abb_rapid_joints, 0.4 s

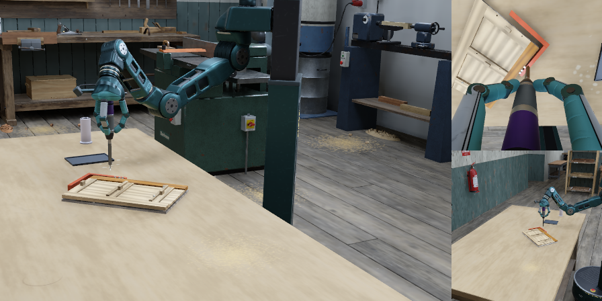R joints -52 59 83 28 -106 157, 382 472 171, -2 4 -100, 3 -100 -4, 23, tips 0 -21 151, 17 10 151, -17 10 150. Torso joints 488. Base. Camera -239 2198 593, 14 -96 -26, -99 -16 3
MoveAbsJ [-51.7,58.7,82.8,27.5,-105.6,156.5], vmax, fine, tool0;
g_MoveTo 23.1;
Set_thumb [0.0,-20.8,150.9];
Set_index [16.8,9.7,150.6];
Set_middle [-16.8,9.7,150.2];
Set_torso [488.4];
Set_base [0.0,0.0,0.0];

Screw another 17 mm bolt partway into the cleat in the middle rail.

MoveAbsJ [-52.4,59.1,82.7,27.1,-105.6,157.0], vmax, fine, tool0;
g_MoveTo 8.1;
Set_thumb [2.0,3.2,137.4];
Set_index [-6.2,-14.3,130.6];
Set_middle [-1.7,-5.4,139.7];
